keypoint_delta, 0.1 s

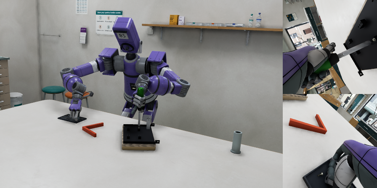R -363 567 1604, 0 99 -11, -2 -11 -99, 0, tips 18 40 104, 19 54 106, 7 45 62, -10 43 55. L 42 392 1373, 57 34 -75, 81 -9 57, 0, tips 65 -96 79, 21 -31 72, 5 -28 61, -11 -26 57. Base. Camera 1324, 1 23 97, 100 -4 0

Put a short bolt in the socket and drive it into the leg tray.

R500504500499499500499499500t501504499i501496498m500499501r500499501 L504497493488501490486501492t500500501i500499495m500497498r500496495
